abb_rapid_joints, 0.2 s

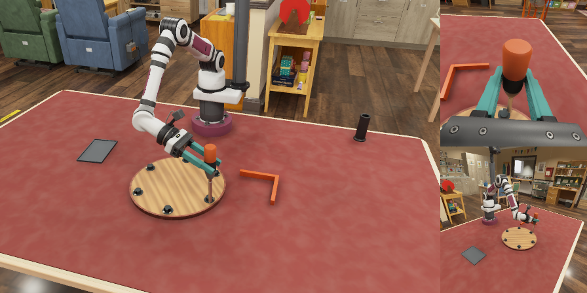R joints 10 50 94 52 85 13, 472 146 156, 16 91 -38, 98 -17 0, 34. Camera 1225 368 724, -81 -22 -54, -27 96 1
MoveAbsJ [9.9,50.5,93.5,51.9,85.3,13.2], vmax, fine, tool0;
g_MoveTo 34.4;

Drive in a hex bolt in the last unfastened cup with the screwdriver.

MoveAbsJ [10.0,50.7,93.2,51.6,85.5,13.2], vmax, fine, tool0;
g_MoveTo 24.6;
